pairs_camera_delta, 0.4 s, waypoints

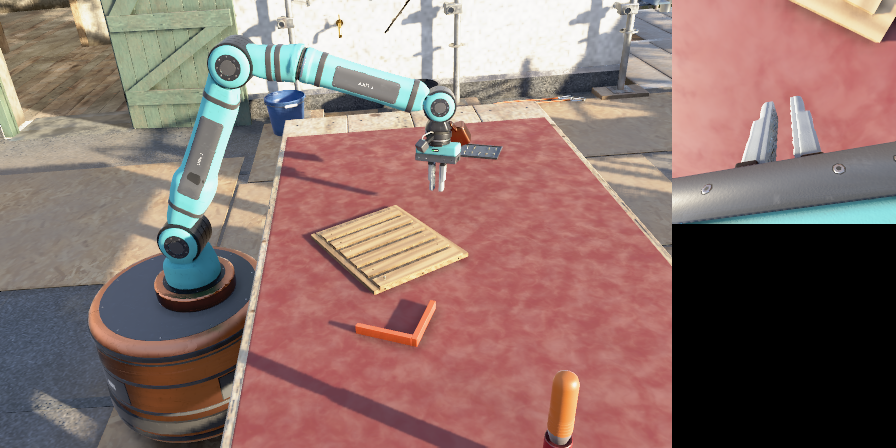R 275 -104 1688, 3 92 38, -90 -14 41, 14. Base. Camera 832, -8 -87 -49

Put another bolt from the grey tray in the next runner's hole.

position x=+70 y=-79 z=+131 rotation rx=+7.5 ry=-0.6 rz=-4.4 | base forward=+0 left=+0 turn_left=+0.0
